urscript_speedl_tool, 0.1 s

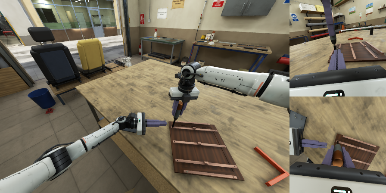R 187 421 377, 0 100 2, 100 0 5, 30. L 119 496 360, 100 8 5, 5 0 -100, 2. Base. Camera 1337, 0 62 78, 100 0 0

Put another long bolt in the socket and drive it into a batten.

speedl(in_tool([-0.004, -0.003, -0.030, 0.00, 0.00, 0.00]), a=5) # right
rq_move(254) # right
speedl(in_tool([0.000, 0.000, 0.000, 0.00, 0.00, 0.00]), a=5) # left
rq_move(255) # left
set_base([0.000, 0.000, 0.00])
